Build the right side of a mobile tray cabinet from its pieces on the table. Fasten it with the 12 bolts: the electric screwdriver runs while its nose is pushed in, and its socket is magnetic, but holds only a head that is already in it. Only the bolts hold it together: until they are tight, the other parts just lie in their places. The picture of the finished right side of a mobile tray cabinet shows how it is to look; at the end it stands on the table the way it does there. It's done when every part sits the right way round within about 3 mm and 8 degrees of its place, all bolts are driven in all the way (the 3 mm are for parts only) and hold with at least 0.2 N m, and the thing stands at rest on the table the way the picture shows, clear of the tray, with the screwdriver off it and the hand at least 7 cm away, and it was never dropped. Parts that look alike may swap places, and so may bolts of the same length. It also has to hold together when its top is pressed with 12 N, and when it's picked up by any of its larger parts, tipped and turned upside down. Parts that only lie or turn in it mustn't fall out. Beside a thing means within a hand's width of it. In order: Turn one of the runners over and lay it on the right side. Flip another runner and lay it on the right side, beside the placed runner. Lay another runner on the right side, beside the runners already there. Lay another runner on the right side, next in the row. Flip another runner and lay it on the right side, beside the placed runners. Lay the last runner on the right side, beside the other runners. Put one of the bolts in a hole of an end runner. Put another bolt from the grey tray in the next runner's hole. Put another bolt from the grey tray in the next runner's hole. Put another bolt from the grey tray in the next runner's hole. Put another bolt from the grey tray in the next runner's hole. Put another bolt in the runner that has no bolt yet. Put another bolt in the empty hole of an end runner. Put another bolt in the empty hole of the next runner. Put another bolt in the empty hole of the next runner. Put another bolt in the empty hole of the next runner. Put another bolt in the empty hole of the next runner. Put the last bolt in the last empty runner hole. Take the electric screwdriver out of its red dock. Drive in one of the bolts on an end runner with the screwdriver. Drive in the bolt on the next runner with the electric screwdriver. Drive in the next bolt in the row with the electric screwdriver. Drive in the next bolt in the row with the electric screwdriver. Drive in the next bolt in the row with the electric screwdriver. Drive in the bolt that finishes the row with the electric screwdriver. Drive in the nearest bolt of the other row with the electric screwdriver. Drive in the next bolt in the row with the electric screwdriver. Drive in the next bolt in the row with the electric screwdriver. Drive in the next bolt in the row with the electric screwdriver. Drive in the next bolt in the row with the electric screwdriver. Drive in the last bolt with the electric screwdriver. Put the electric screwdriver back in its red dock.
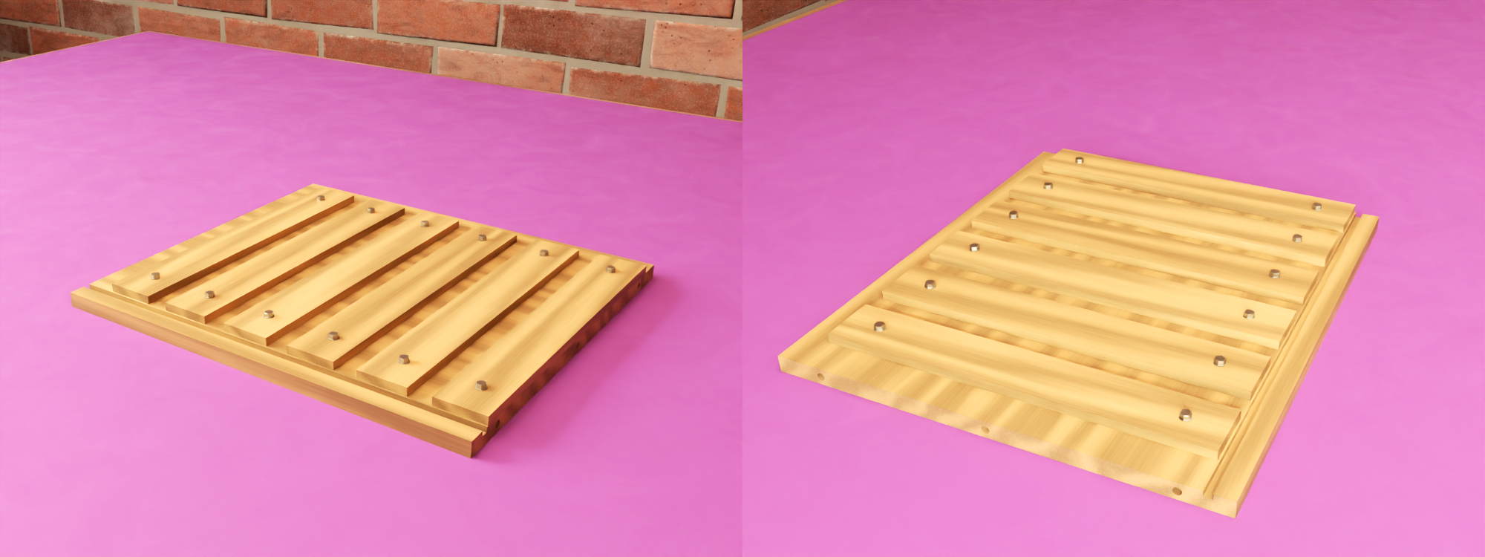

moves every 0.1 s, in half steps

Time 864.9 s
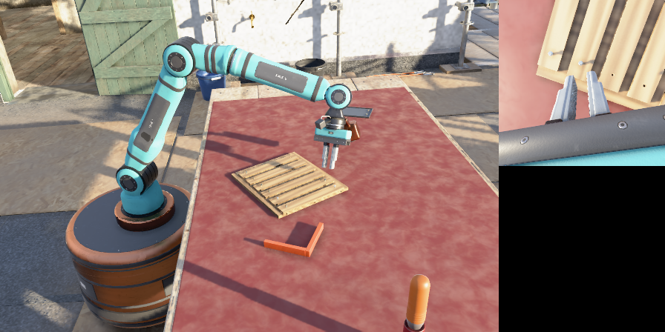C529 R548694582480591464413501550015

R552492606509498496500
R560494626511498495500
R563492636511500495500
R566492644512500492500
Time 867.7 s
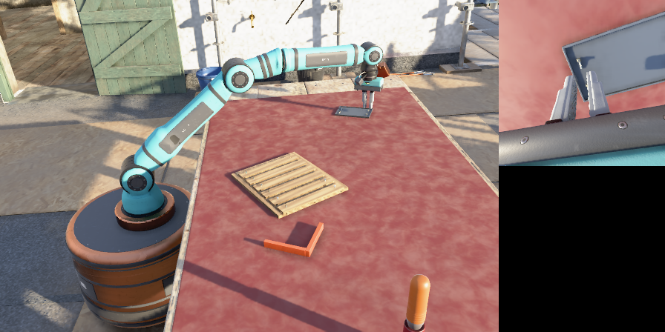C529 R610699712500600499412501547015

hold
hold
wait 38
R499496498499500498503
R496502491
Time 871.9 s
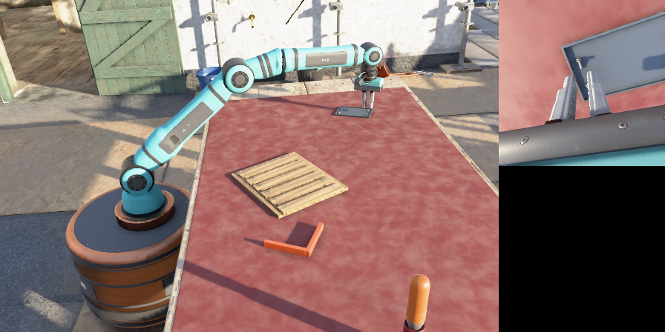C529 R610699712500600499412501547018

R491508482500500500493
R487516473500498500500
R484522468
R485522474
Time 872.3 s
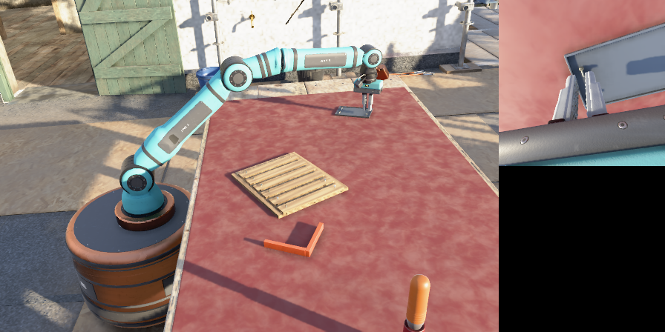C529 R609702709500600498411501546011

R488518481
R491510491
R496506497
R496502500
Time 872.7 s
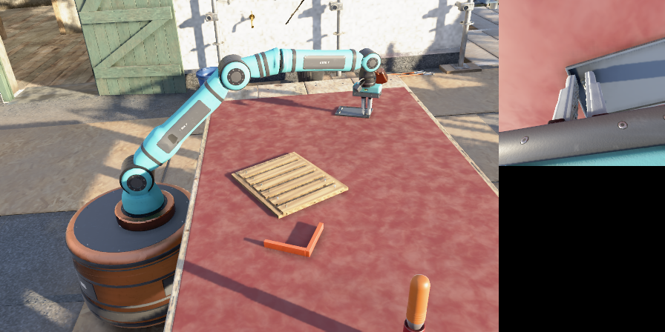C529 R608704707500600498411501546011

R495500503
R493498504
R489496505
R488496504
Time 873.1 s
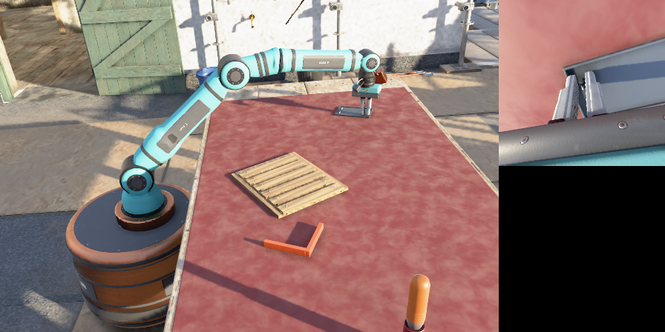C529 R607705707500600498411501546011

R488498504
R489496501
hold
R496492500
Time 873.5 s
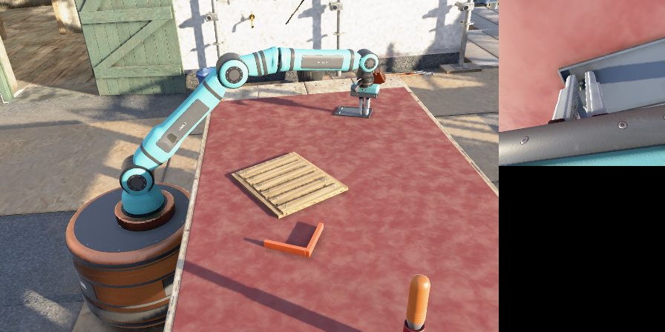C529 R606705708500600498411501546011

R500490500502502499500
R504484500505510497500
R507480501511522495504
R509478505513532491500
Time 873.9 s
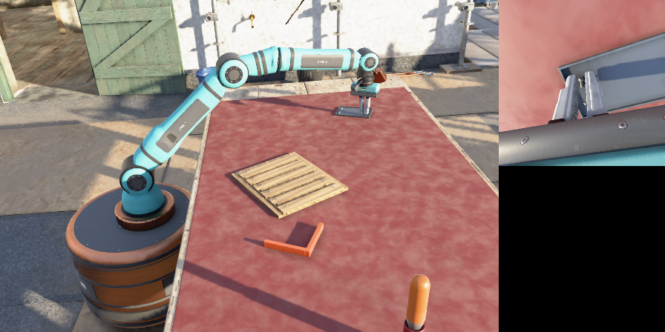C529 R606703708501600500413501550011

R509478509516540488500
R508478512517542485500
R510476511517544485500
R509478509515540486500
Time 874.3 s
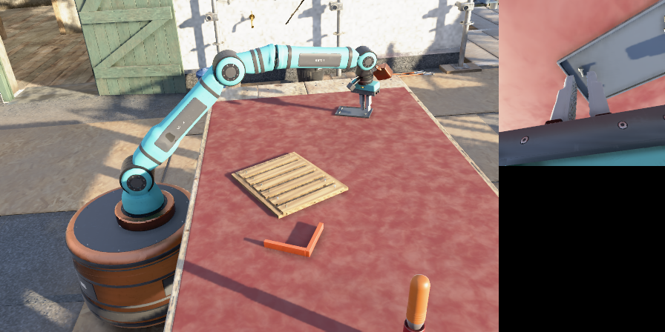C529 R608701710508599507424501565015

R508482507512532488500
R504486504507520492503
R503492501504512494500
R500496500503506496497
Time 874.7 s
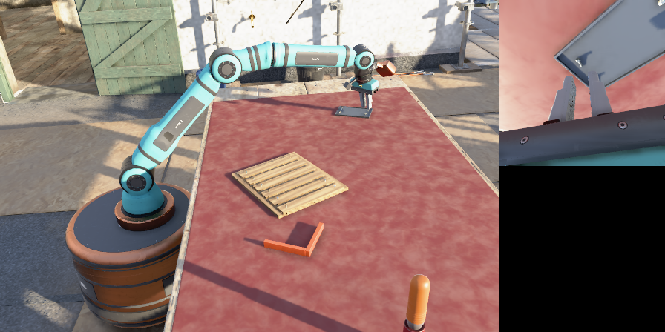C529 R609698711516598511437501577018

hold
hold
R499494498500500500500
hold
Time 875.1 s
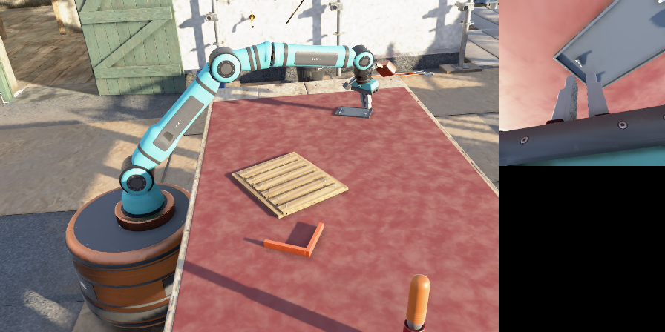C529 R609698711517598512438501578014

R499496498
hold
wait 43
R497496499501498497500
R497498499504494494503
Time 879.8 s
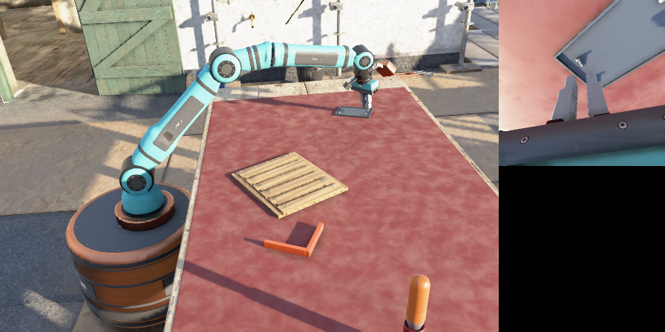C529 R609698711517598512437501578014

R496498497512488488500
R494500496517480480497
R493500495525476474500
R491502495528474471500
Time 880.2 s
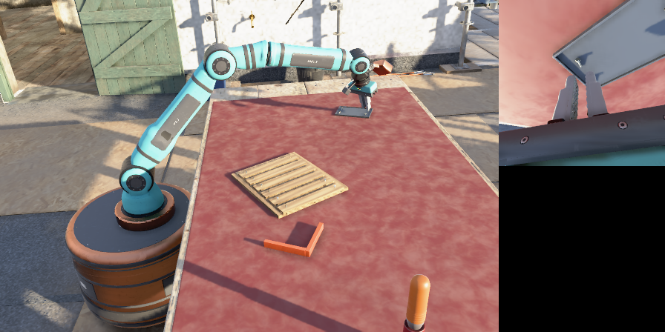C529 R608699711524594523430501571012

R492502493533480468500
R493504495535486467500
R496504496539492465500
R496506496540496464500
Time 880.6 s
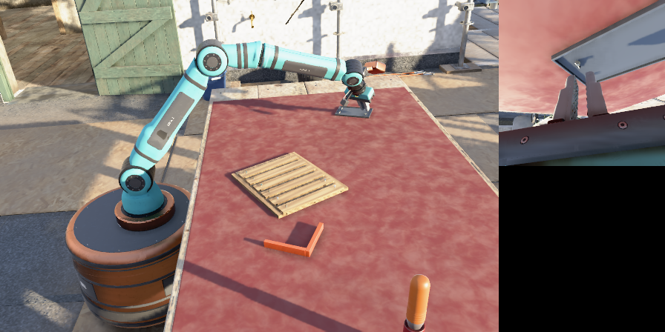C529 R608700710535585540424501565012

R496508497539500465500
R496510496538502468500
R496510496530502474500
R497510495520502481500
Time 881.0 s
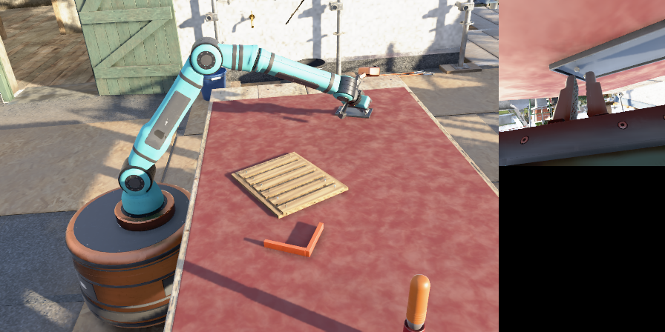C529 R607702710549566557424501565012

R499510494511500490500
R500508496506500495500
R499508498
R497504499
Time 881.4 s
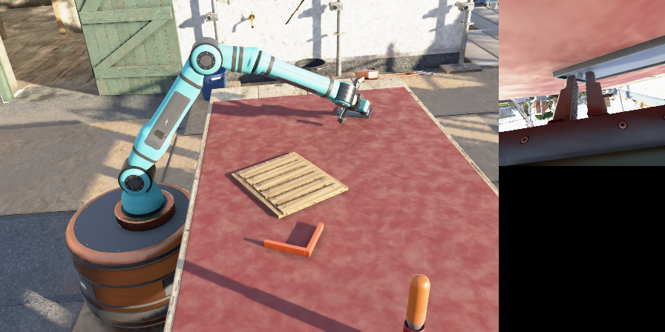C529 R607704710551562559424501565012

R497502499500500500500
hold
R498498501
hold
R498498501500500500488
hold
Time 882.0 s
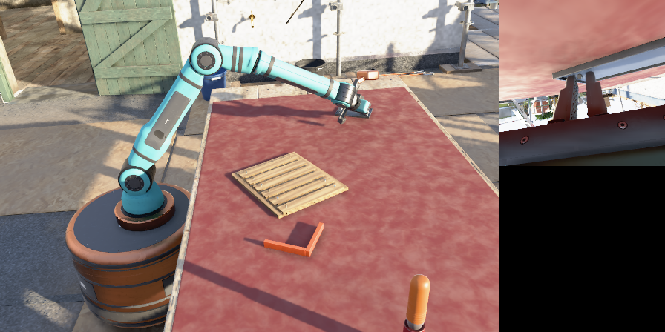C529 R607704710551562559424500565012

hold
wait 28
R497496499
R495488494498500501500
R485474478496500502500
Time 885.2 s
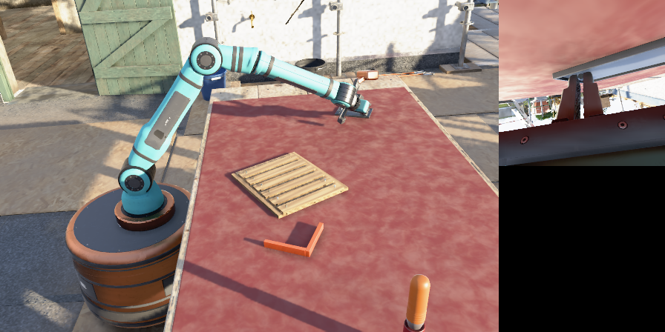C529 R607704709551563559424501565006

R470458452492500506500
R454450425489502510500
R444452405485502514500
R437458391483502515500
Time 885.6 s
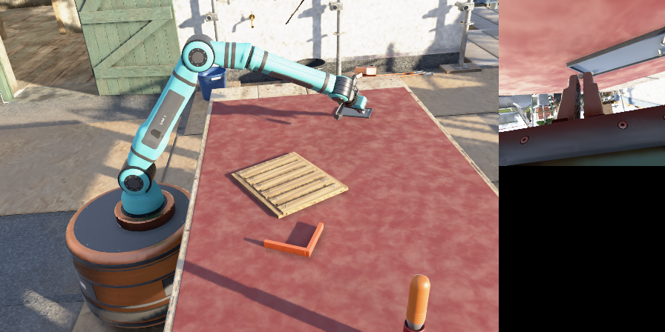C529 R600697698548568555425501566006

R434466383481502516500
R427470375479502517500
R420478370478502520500
R420484365478502520500
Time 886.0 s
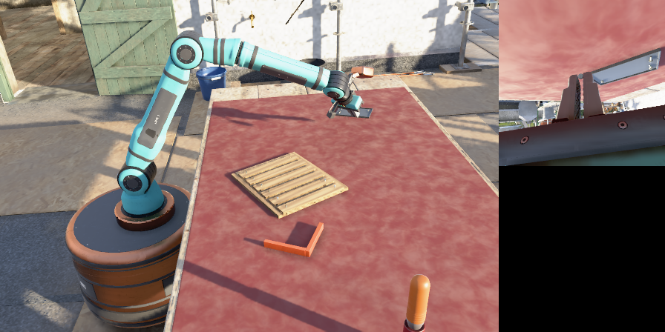C529 R590693679543578547425501566006

R423490366478502520500
R427496365478504520500
R427502365478504520500
R427502365478504520500
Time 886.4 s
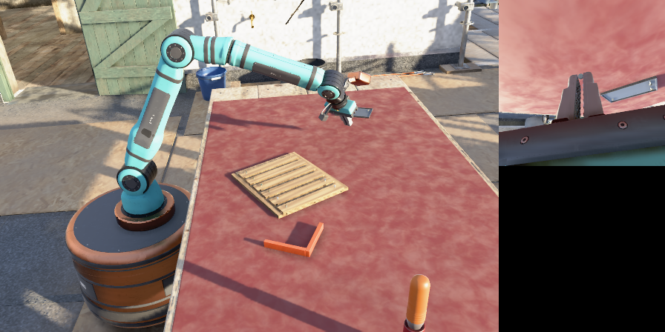C529 R580693661536585538426501568006

R425502361478502520500
R426500363479502521500
R425500361479502521500
R423500362478502520500
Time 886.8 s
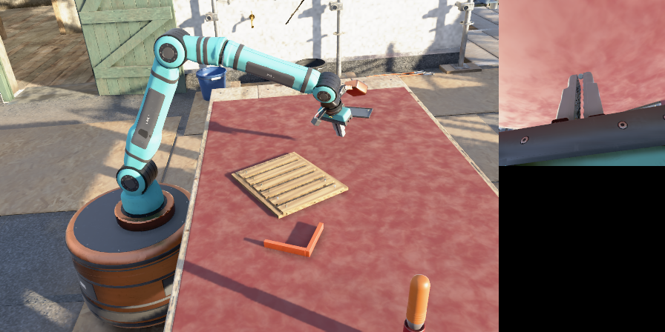C529 R567693636526593527427501569006

R421502363478502520500
R419502362478502520500
R419502359479502521500
R420500361479502521500
